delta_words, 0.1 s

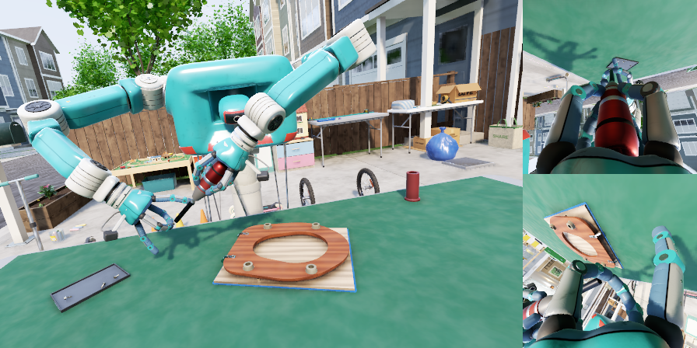R -251 268 619, 69 71 15, -22 0 98, 0, tips 0 -5 111, 76 0 122, 0 5 111, -75 0 122. L -149 172 617, -72 69 3, 34 39 -86, 28, tips 0 23 122, 17 0 122, 0 -17 122, -24 0 122. Base. Camera 382, -3 25 97, 99 12 0

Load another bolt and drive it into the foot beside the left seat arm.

R right 0t500504496i500500500m500490492r500500500 L left 1 close 15t499471482i468506476m496534475r541505467 B500500500
